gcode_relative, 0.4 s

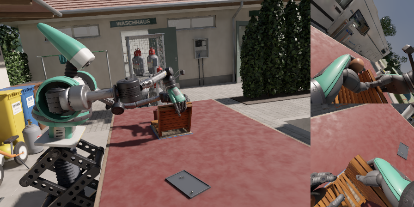R 631 8 164, 3 46 -89, 41 -82 -41, 0, tips 25 46 124, 19 68 123, 3 52 127, -12 55 120, -28 103 103. L 668 78 199, -14 -99 -2, -99 14 1, 34, tips 14 -13 125, 21 -63 126, 4 -63 125, -13 -63 121, -28 -65 109. Base. Camera 359 -1144 481, 12 97 -22, 99 -14 -9

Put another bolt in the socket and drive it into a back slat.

T1 G91 G1 X0.7 Y0.0 Z-0.6
T1 M100 (ring) 0.0 -2.1 -0.5
T2 G91 G1 X0.0 Y0.0 Z0.0 A0.0 B0.0 C0.0 S14.1
